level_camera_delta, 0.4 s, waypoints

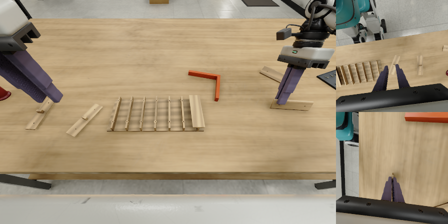R 389 362 306, -4 90 -44, 8 44 90, 4. L -269 228 206, 0 100 0, -100 0 0, 26. Base. Camera 395, 0 82 58, 100 0 0

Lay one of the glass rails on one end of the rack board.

R495460499502498502497 L500499500500500500500 B500500500
